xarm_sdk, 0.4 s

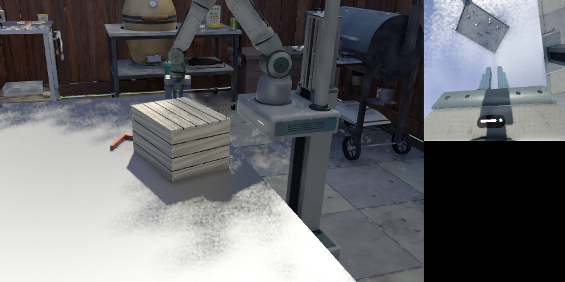R 422 -209 117, -4 -18 -98, -97 25 0, 13. Base. Camera 855 1555 662, -30 -88 -37, -95 31 2
arm.set_servo_cartesian([421.9, -209.0, 116.6, -179.7, -10.6, -104.8])
arm.set_gripper_position(99)
base.move(0.0, 0.0, 0.0)

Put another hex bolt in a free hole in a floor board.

arm.set_servo_cartesian([427.3, -261.2, 56.6, -179.9, -1.1, -106.7])
